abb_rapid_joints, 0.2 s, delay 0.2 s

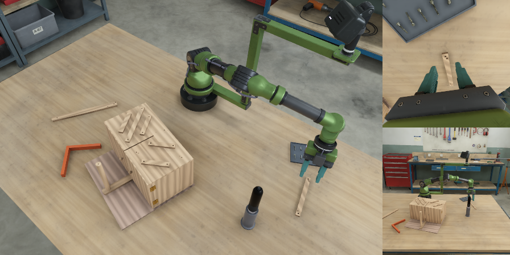R joints -63 65 51 61 -92 90 73, 98 573 809, 29 7 -95, -24 97 0, 44. Camera 813 622 1745, -50 -41 -76, -63 77 0
MoveAbsJ [-62.9,65.1,51.4,61.3,-92.3,89.8,73.4], vmax, fine, tool0;
g_MoveTo 44.4;

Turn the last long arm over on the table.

MoveAbsJ [-63.2,65.7,51.8,60.9,-93.4,90.3,74.3], vmax, fine, tool0;
